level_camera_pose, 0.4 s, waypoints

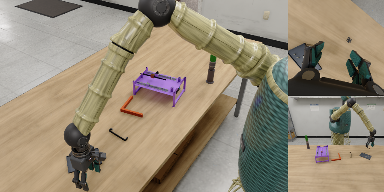R -240 861 620, 0 100 0, -37 0 -93, 78. Base. Camera 946, -2 61 79, 100 3 0
R440715405500600500463500407078 B500500500

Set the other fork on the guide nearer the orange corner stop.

R436721397499600500464500407083
